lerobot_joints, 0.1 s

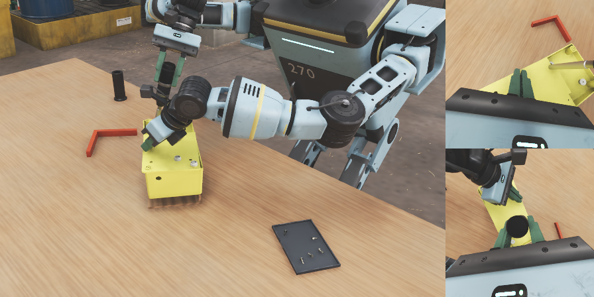R joints 125 40 -71 113 -106 92 -154, 553 -142 262, 51 12 -85, 63 -73 27, 33. L joints 107 4 -68 62 -96 62 -26, 645 -110 128, 17 -64 -75, -97 -26 -1, 2. Torso joints 340. Base. Camera 1160 668 656, -61 -61 -51, -71 70 0
{"right_j1.pos": 125.0, "right_j2.pos": 39.6, "right_j3.pos": -70.9, "right_j4.pos": 113.0, "right_j5.pos": -105.9, "right_j6.pos": 92.1, "right_j7.pos": -154.1, "right_grip.pos": 30, "left_j1.pos": 107.1, "left_j2.pos": 4.2, "left_j3.pos": -68.1, "left_j4.pos": 61.8, "left_j5.pos": -96.3, "left_j6.pos": 61.9, "left_j7.pos": -25.5, "left_grip.pos": 2, "t1.pos": 339.7, "forward.pos": 0.0, "left.pos": 0.0, "turn_left.pos": 0.0}

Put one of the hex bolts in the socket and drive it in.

{"right_j1.pos": 124.8, "right_j2.pos": 39.5, "right_j3.pos": -71.4, "right_j4.pos": 113.6, "right_j5.pos": -107.0, "right_j6.pos": 92.0, "right_j7.pos": -154.1, "right_grip.pos": 0, "left_j1.pos": 107.0, "left_j2.pos": 4.0, "left_j3.pos": -68.3, "left_j4.pos": 61.4, "left_j5.pos": -96.3, "left_j6.pos": 61.9, "left_j7.pos": -25.7, "left_grip.pos": 6, "t1.pos": 339.5, "forward.pos": 0.0, "left.pos": 0.1, "turn_left.pos": 0.0}
